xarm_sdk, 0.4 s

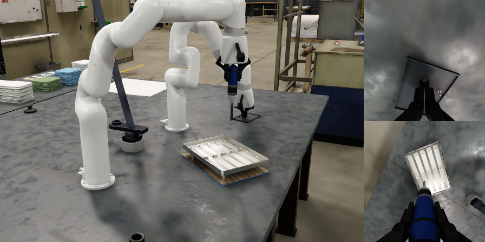R 451 47 1127, 0 -1 -100, -82 -57 1, 38. L 338 604 792, 3 10 -99, -100 -8 -4, 2. Camera 911 -1338 1432, -42 85 -32, 90 44 -1
right.set_servo_cartesian([450.5, 47.4, 1126.9, 179.7, -0.6, -55.6])
right.set_gripper_position(358)
left.set_servo_cartesian([337.9, 604.5, 791.5, -177.9, 5.6, -85.1])
left.set_gripper_position(16)

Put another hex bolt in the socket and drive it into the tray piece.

right.set_servo_cartesian([450.5, 47.4, 1128.4, 179.7, -0.6, -55.6])
right.set_gripper_position(11)
left.set_servo_cartesian([347.0, 559.1, 826.7, -177.9, 1.8, -86.3])
left.set_gripper_position(2)
